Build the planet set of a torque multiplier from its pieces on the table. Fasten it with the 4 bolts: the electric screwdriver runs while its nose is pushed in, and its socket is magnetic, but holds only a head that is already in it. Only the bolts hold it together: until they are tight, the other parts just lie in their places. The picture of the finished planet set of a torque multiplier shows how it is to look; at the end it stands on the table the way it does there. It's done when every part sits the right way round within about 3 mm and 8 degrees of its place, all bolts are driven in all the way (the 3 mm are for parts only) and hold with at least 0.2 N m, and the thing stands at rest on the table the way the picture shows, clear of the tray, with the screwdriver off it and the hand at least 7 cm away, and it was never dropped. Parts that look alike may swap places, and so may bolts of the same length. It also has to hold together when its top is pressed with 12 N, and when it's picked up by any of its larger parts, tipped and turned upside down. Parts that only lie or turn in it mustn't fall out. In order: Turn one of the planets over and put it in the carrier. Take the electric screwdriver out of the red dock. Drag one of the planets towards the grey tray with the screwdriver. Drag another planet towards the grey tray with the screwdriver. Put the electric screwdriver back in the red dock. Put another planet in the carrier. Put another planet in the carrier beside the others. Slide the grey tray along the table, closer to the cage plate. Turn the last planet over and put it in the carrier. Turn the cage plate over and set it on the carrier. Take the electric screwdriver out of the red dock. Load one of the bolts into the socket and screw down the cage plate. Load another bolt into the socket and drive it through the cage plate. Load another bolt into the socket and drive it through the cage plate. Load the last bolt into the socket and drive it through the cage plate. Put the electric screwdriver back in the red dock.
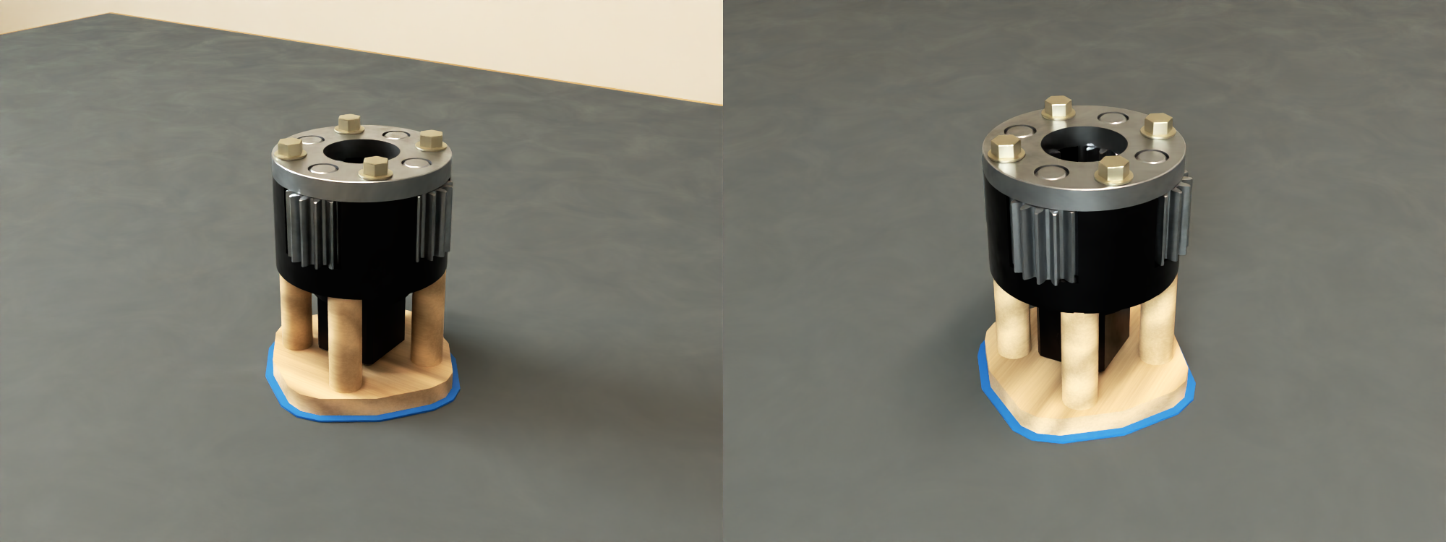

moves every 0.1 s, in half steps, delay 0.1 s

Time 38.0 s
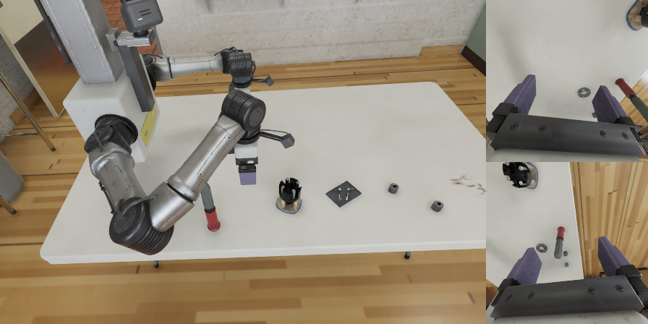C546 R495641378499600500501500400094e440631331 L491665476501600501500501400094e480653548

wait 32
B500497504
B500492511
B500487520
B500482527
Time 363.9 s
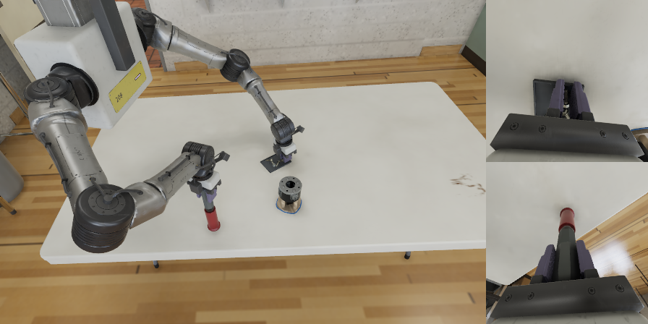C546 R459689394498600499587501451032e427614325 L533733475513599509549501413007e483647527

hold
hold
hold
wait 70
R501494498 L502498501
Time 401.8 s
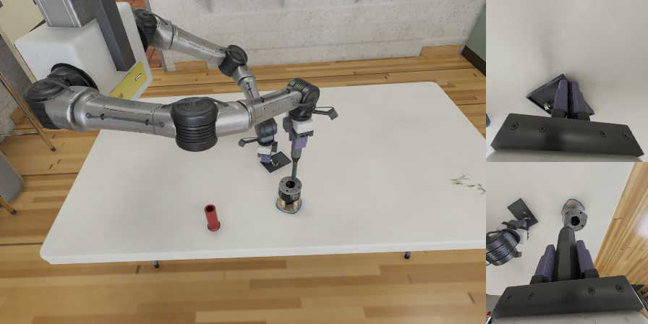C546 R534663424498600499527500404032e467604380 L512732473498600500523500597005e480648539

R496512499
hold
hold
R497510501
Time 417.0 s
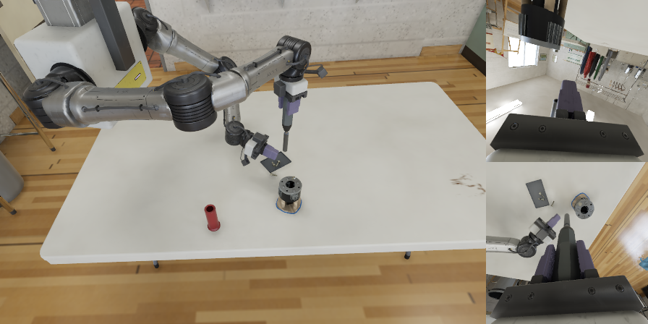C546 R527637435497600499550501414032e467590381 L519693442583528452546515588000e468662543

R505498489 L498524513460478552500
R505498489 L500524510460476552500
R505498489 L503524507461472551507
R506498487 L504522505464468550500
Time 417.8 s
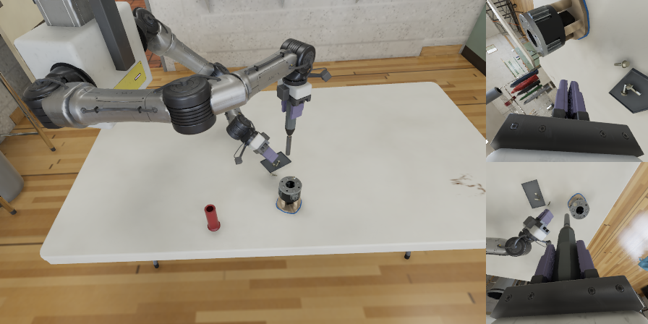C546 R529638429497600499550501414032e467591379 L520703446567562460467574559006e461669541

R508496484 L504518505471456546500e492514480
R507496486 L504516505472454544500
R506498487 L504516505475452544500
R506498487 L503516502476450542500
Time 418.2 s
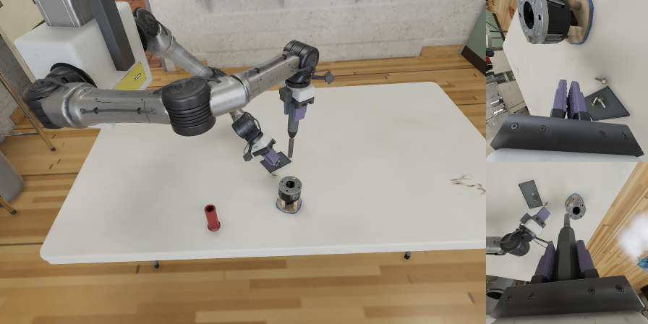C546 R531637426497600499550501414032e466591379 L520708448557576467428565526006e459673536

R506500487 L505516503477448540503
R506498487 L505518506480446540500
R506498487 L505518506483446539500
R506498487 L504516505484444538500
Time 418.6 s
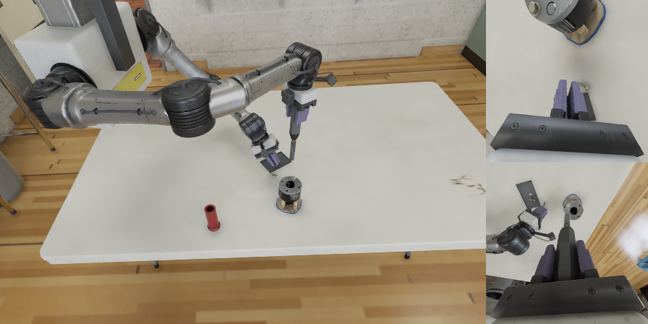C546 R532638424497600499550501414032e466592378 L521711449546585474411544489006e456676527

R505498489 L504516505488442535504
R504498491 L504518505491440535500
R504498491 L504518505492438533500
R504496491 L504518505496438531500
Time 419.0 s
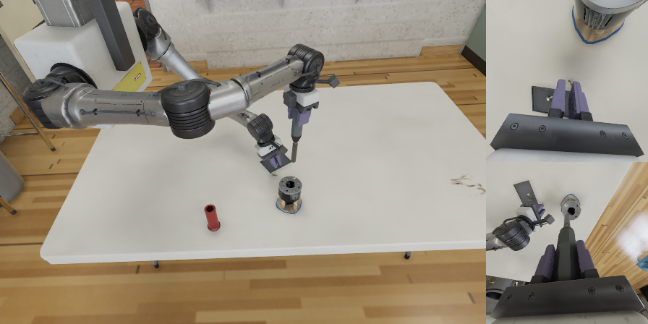C546 R533638421497600499550501414032e466592377 L522715450531593482417517447010e454678517

R504496491 L503518507497438529500
R503498492 L504518505500436529500
R503498492 L504520505504436527505
R503498495 L504520505505436525500
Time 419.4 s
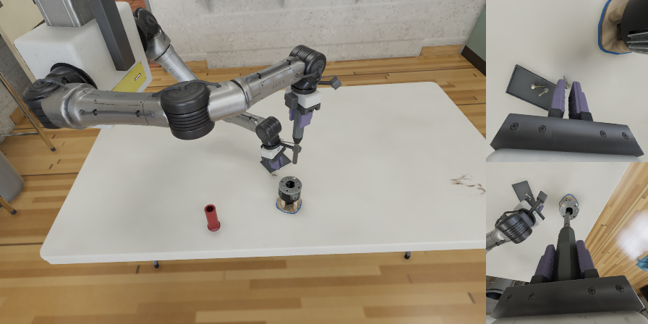C546 R534638419497600499550501414032e466592377 L522720451513599493455500411010e454678507

R503496495 L503524507507436522500
R502496497 L502528504508452517500
R503496495 L501532503505472511500
L502522501502488504500
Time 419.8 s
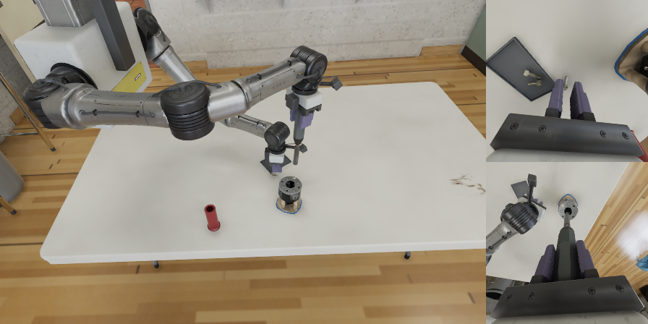C546 R534638419497600499550501414032e466592377 L522725452502600500487500401015e456675499

R500498500 L502508501
R500498500 L502500501
L502500501500500500503
hold
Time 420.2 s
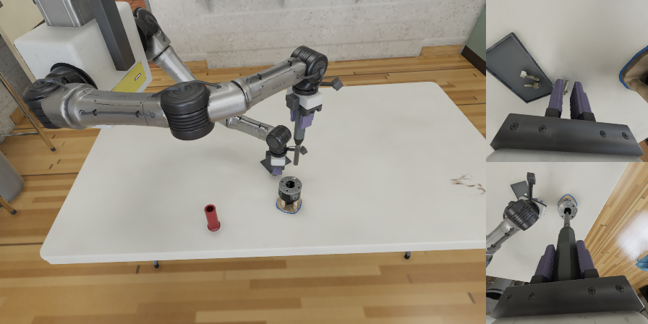C546 R534638418497600499550500414032e466592376 L522727453501600500491501400015e456675499

hold
L500500500500500500497
hold
hold
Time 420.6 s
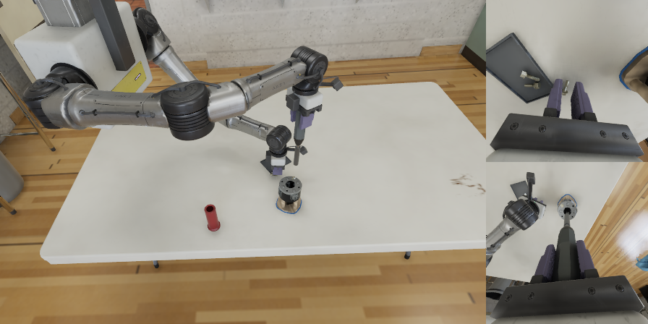C546 R534638418497600499550501414032e466592376 L522727452501600500491500400018e456675499

hold
hold
hold
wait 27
L501504498500508500500
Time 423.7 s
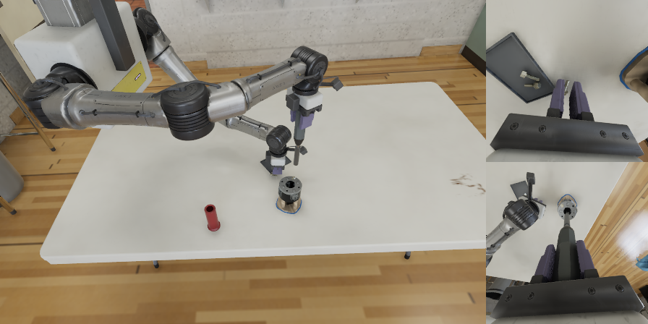C546 R534638418497600499550501414032e466592376 L522727452501600500490500400013e456675499

L501514496501520498500
L503520495501522498500
L502520497500516500500
L501518498
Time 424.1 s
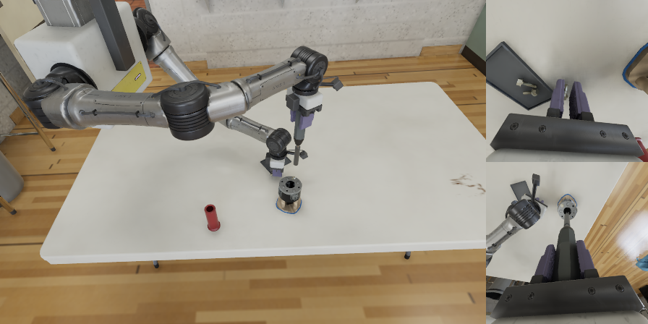C546 R534638418497600499550500414032e466592376 L522731452501600501477501403013e457674498

L499520497500502500500
L499516497
hold
hold
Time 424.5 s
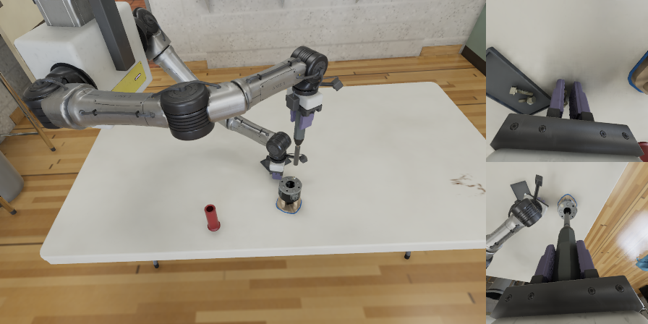C546 R534638418497600499550500414032e466592376 L522734451501600501476501403013e457674497

L502500501500500500487
L500500500
hold
hold
hold
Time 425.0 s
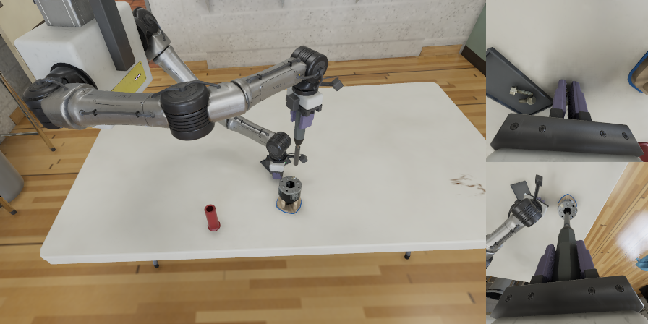C546 R534638418497600499550501414032e466592376 L522734451501600501476501403005e457674497

hold
hold
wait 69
L502496501
R499498504500496500500 L502476501501506496500
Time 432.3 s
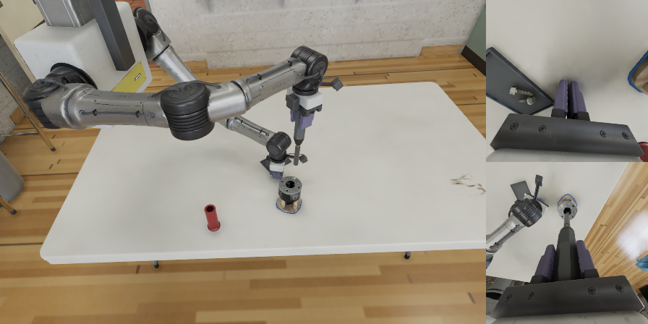C546 R534638418497600499551500414032e466592376 L522733452501600501476501403005e457674497

R499498509500492500500 L502456501503516492500
R499498512500490500500 L504452501507534483500
R501496513500488500500 L507458500511550476500
R500496514500486500500 L507462497516560472500
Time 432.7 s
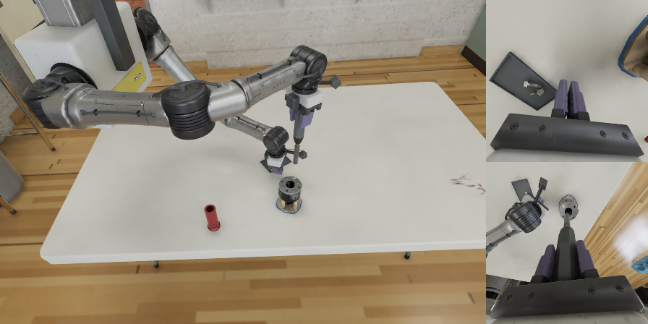C546 R534638421497600499558501418032e466592378 L523723452516599505450512414005e456676503

R500496514500484500500 L509466497521560473500
R499496512500482500500 L509468497524558472500
R499496512500480500500 L508468496527558475500
R500498514500480500500 L505472496530556477500e522488532
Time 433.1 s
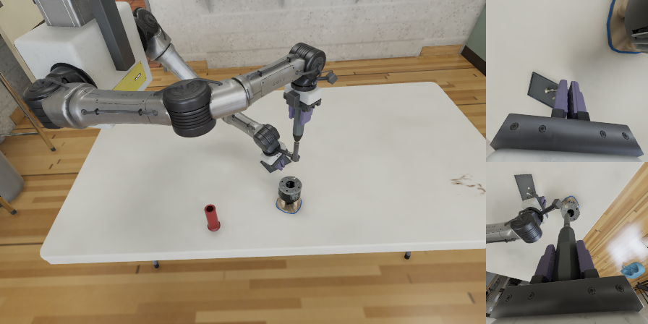C546 R534637423497600498567501426032e467592380 L525717451536593510426535443005e458675510

R499498516500480500500 L506474495533556476500
R502496516500478500500 L507474493536554476500
R501496513500478500500 L505474489539552478500
R499498512500480500500 L506476487542548480500
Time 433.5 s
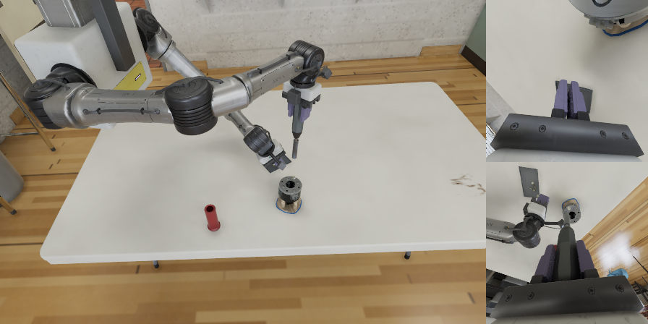C546 R534637426497600498578501438032e467593382 L526711449557581515419558489005e463672514

R500496514501480498500e500492507 L506478487545546480500
R500494514501480498500 L507476486548544479500e524476497
R501494513500480500500 L506476485550542480500
R500496514500478500500 L505474482551540482500
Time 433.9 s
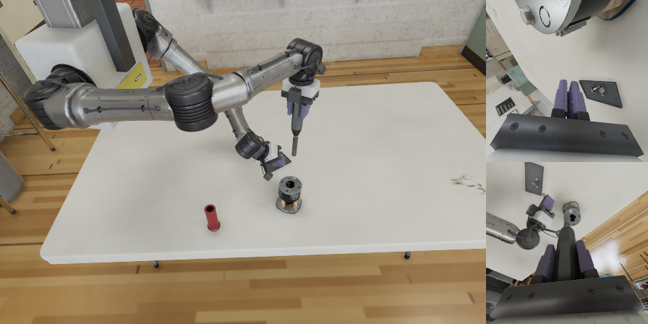C546 R534637429498600498587500450032e467591384 L527705446573565519433564537005e469667513

R500500514500478500500 L503478481556536482500
R500498514500480500500 L503476481557532483500
R500498514500484500500 L503474481557530483500
R500498514500486500500 L505472479560528483500
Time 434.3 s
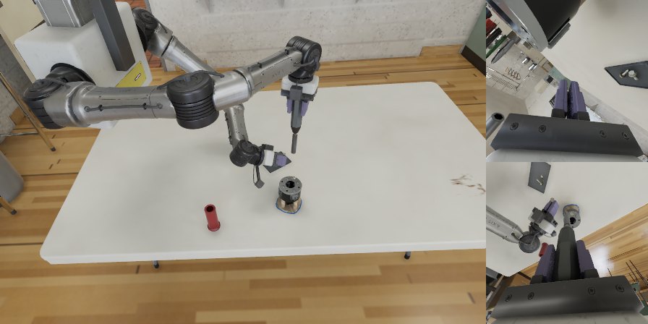C546 R534637432499600498593500463032e468592386 L528700441586546523455547576005e473661508

R498498513500486500500 L506474477562524484500
R500498510500488500500 L510470475563520485500
R502498508500490500500 L517468478561516485500e518466459
R500498507500492500500 L528472487543510490500
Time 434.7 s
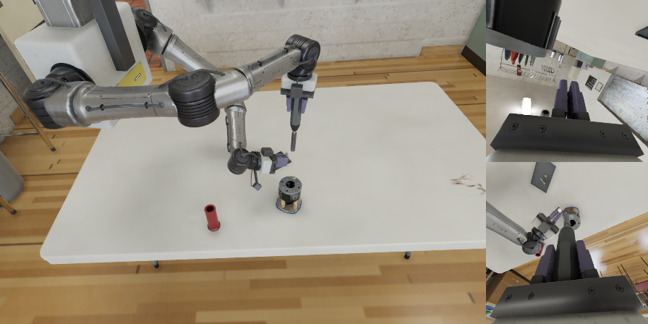C546 R534637435499600498596501472032e468592388 L530694436594525525472509596005e477655500

R500498507 L532480500522504496500
R499498504500498500500 L522490503508502498500
hold
hold
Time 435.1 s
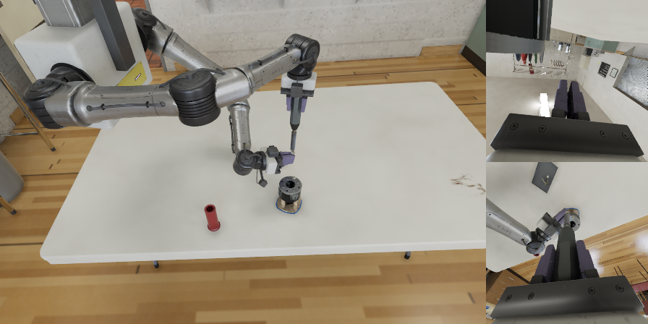C546 R533637436499600497597501475032e468592388 L534692436595520525474500597005e479652499

hold
hold
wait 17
R502500501
R503506502
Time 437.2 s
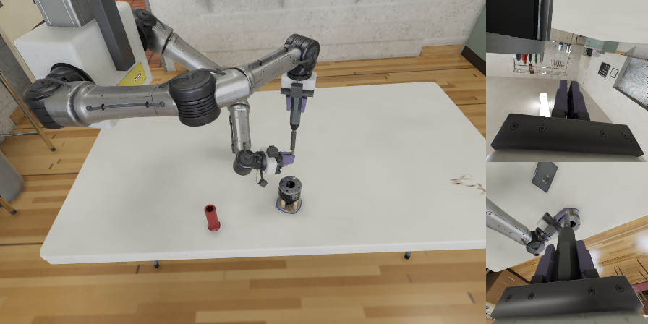C546 R534638436499600497597501474032e468592388 L534692436595520525474500597005e479652499

R505512503
R503512502
R502508501
R500506500
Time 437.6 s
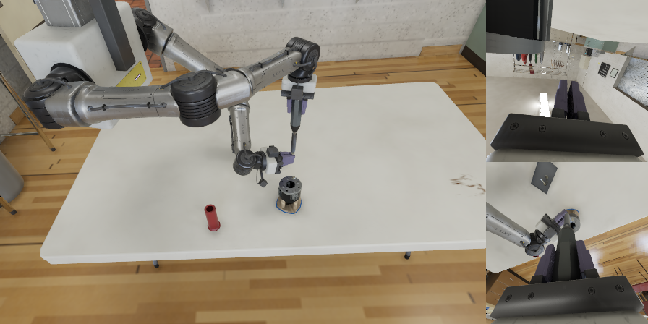C546 R534640436499600497597501474032e469594389 L534692436595520525474500597005e479652499

R498506499
R500506500
R500508500 L500498500501500498500
R500510500
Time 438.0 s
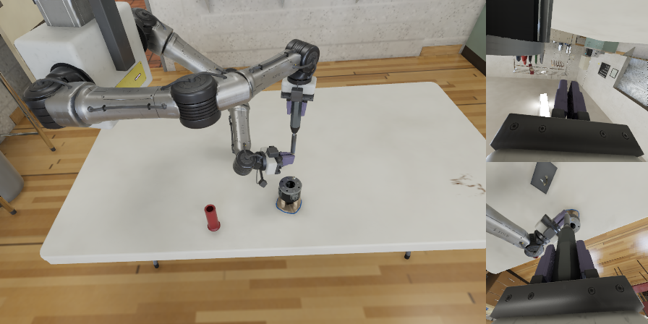C546 R534641436499600497597501474032e469595389 L534692436595520525474500597005e479652499

R501510498
hold
hold
hold
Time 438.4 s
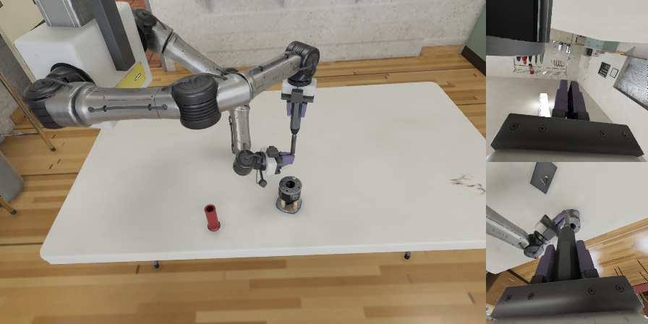C546 R534642436499600498597501474032e469595389 L534692436595520525474500597004e479652499

hold
hold
hold
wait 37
L500498500500500500518
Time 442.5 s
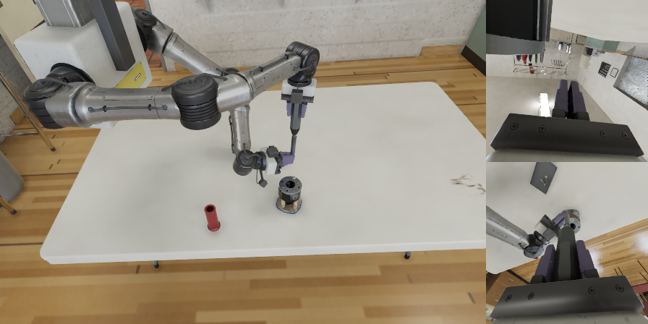C546 R534643436499600498597501474032e469595389 L534692436595520525474500597004e479652499

L502500501
hold
hold
hold
hold
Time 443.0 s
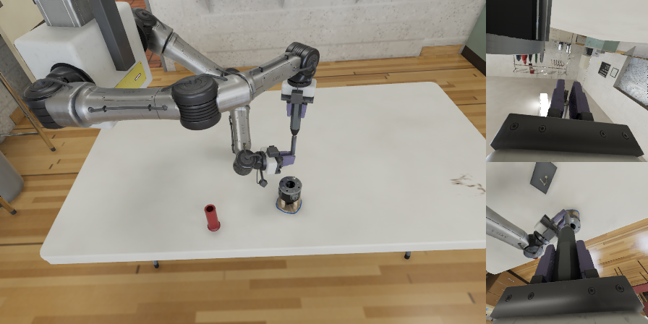C546 R534643436499600497597501474032e469596389 L534692436595520525474500597022e479652499

hold
R500494500 L483502496496498499500
R500490500 L460506492487496501500
L455516499472490503500
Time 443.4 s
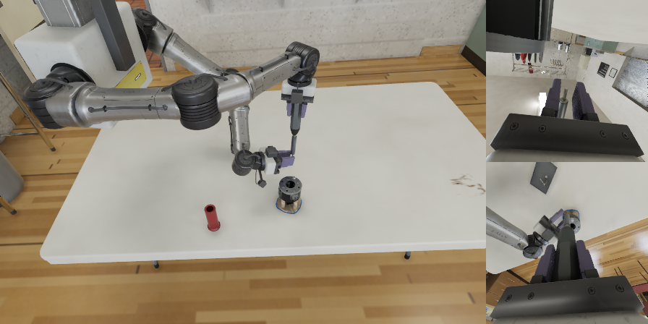C546 R534642436499600497597501474032e469595389 L529693435594522526472507596022e478654499

L474526514451482505500
R501494498 L496532527437474503503
R499492497 L508532532435472504500
R496494492 L509532533436470502500
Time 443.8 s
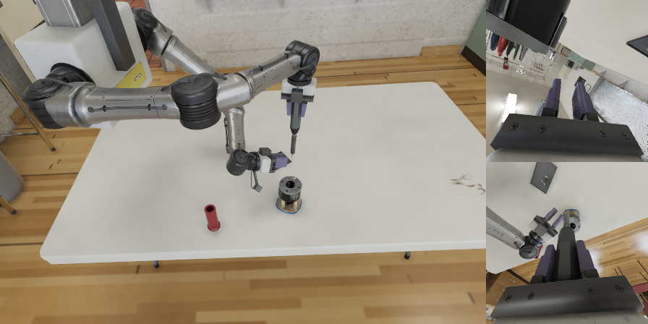C546 R534641436499600497597501474032e469595388 L528698440589535529457541580022e473661503

R492504487498500499500 L506530533438466502497e483524525
R490508483499500497500 L505530532438464502500
R490506479 L504528529440462500493
R489502478499500497500 L501528527442460500500
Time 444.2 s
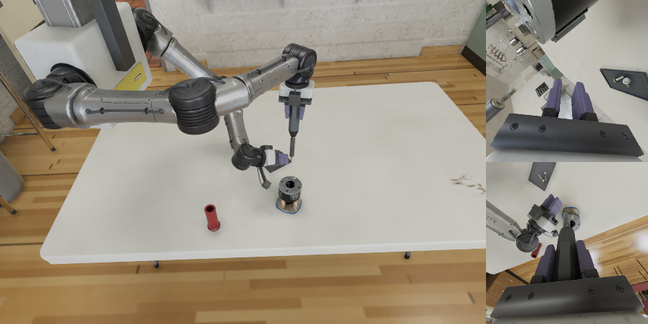C546 R531643432500600497597499474032e468595383 L529705448579552533439572533018e468667508

R487504477 L498528525443458498500
R486506474499500497500 L498528525445454499500
R488508475499500497500 L498526525447452500500
R488508475499500494500 L499524523448452498500
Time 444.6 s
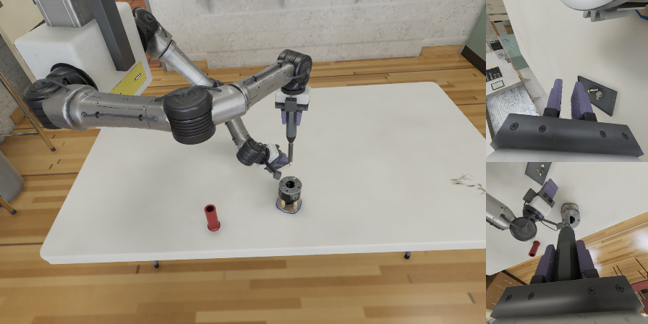C546 R529645426503600496597496474032e466596375 L528712454568565534438575480018e462672510

R487508477e488494468 L496522524449450497503
R487508477498500496500 L494522523452448496500e476518503
R487506477498500496500 L494520523453446497500
R489506478499500494500 L494516523456444497495
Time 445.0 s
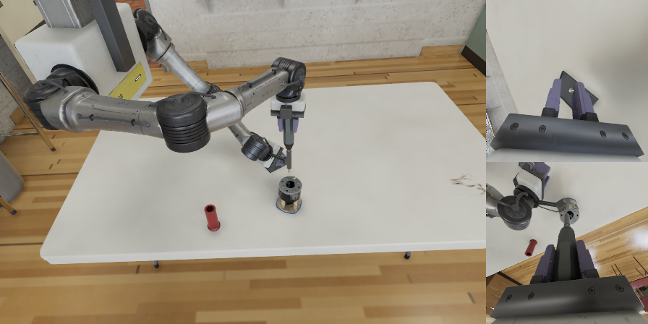C546 R526647422506600495596493475032e463595369 L527716459558575533454563438021e457676511

R486510474 L493518522458444498494
R486508478499500497500 L490514518460444499500
R490506479501500496500 L493512517461442497504
R493504481 L492512519463440497500
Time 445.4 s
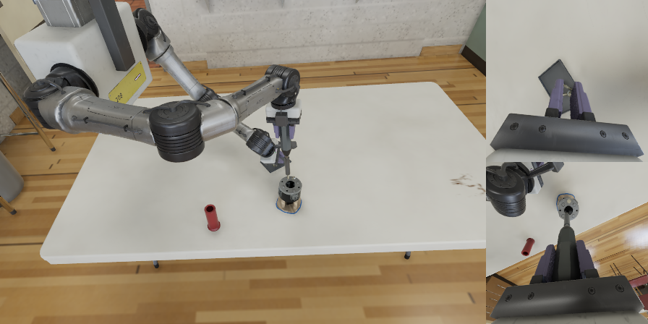C546 R523649417510599495596490474032e461596362 L525719463545584531489539409015e451680509

R493502486499500497500 L489514517464438500500
R493502488 L488512514466436501500
R497502491 L489510512468436500500
R497502491498500499500 L491506513471436500503e482508483
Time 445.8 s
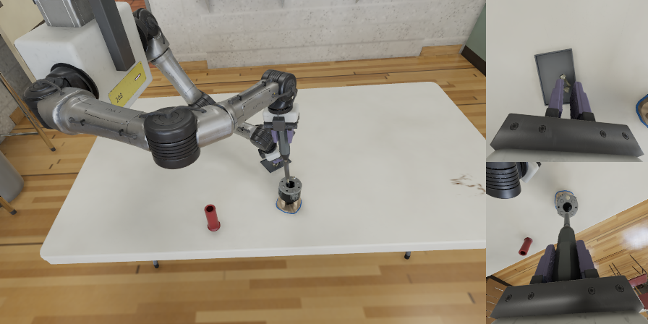C546 R522650414511599495596488474032e459596359 L522722466531591526534515407015e445683505

R496502492 L491504513473436501500
R496502492 L492502512473434501500
R497502493 L493502507474434502497
R497502493499500497500 L493502507476434503500
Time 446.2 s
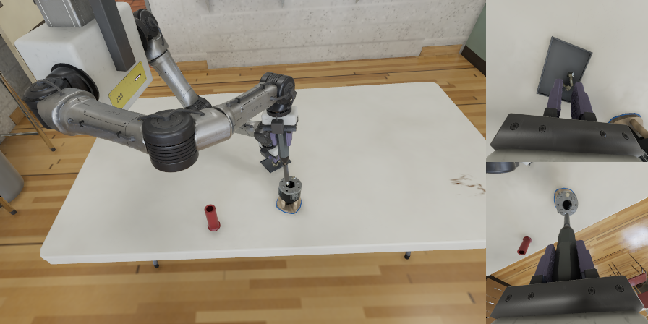C546 R521651412511599494596488475032e459597358 L520723468518597518579497438018e441684500

R496500495 L493500507478432504500
R496500495 L493498507479432505500
R497502493 L493498507481432507500
R499504494 L494498508483432508500e497494476
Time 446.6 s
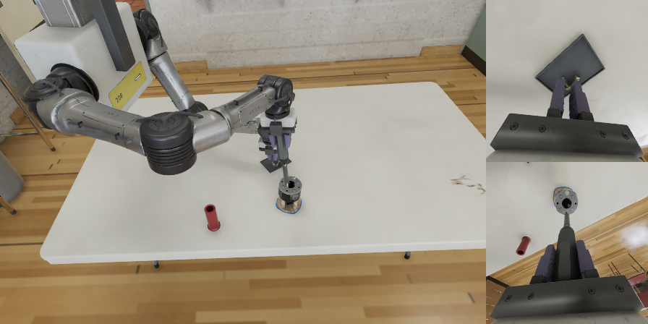C546 R520652411512599494596487475032e458597356 L518723469506599509599495486012e438684492

R498504496 L497500508484432509500
R499504497 L498510506487444508500
R501506498 L499520502491460506503
R501506498 L500520500496478502500
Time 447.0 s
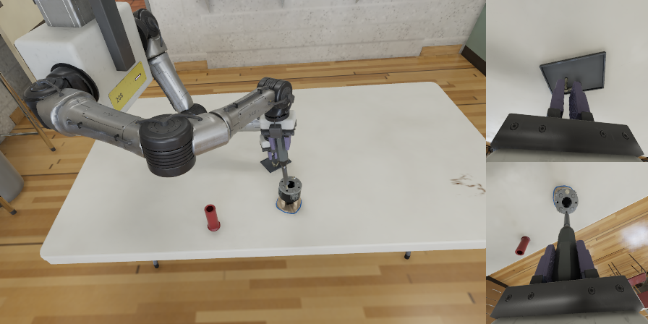C546 R520654411512599494596487475032e457598356 L518725470499600502598501522012e438682488

L502510501499492502500
L502500501500498500496
hold
hold
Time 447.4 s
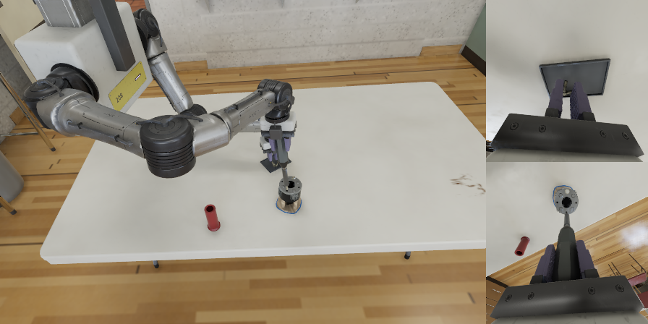C546 R520654411512599494596487475032e457598356 L518726470499600501597501526015e439682488

L498502499500500500506
hold
hold
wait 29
R502504497
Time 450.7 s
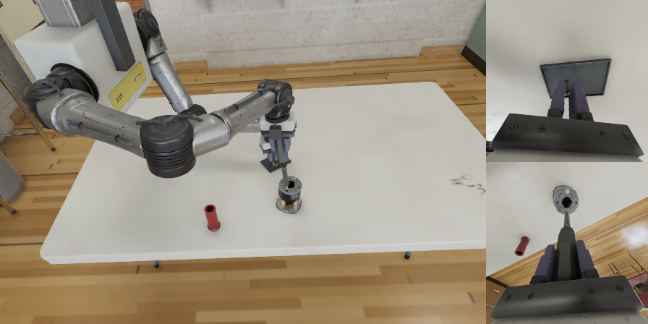C546 R520654411512599494596487475032e457598356 L518726470499600501597501526011e438682488

R503510495
R502512497
R500506500
R496502502
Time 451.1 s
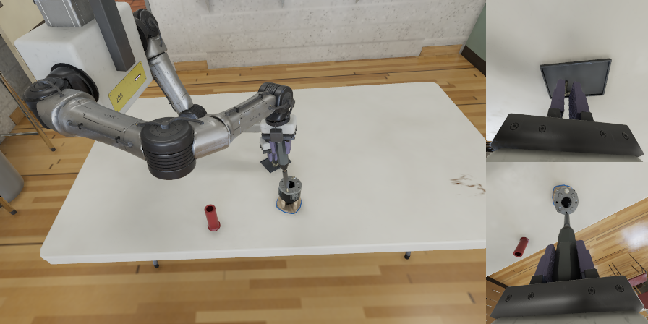C546 R520657410512599494596487475032e457600356 L518726470499600501597501526011e438682488

R491500503
R491500503
L500500500
R511500498503500509500
